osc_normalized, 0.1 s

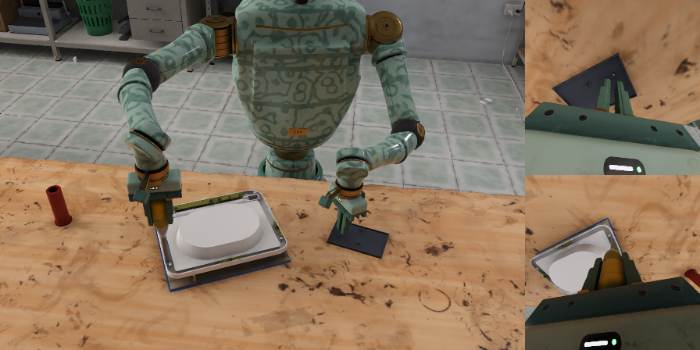R 622 -367 189, 0 0 -100, 8 -100 0, 33. L 508 87 35, 0 0 -100, -92 -40 0, 10. Base. Camera 1461 -178 937, -80 4 -60, 5 100 0

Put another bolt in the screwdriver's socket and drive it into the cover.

[0.000, 0.000, -0.012, 0.000, 0.000, 0.000, 1.00, 0.000, 0.000, 0.000, 0.000, 0.000, 0.000, 0.82, 0.000, 0.000, 0.000]
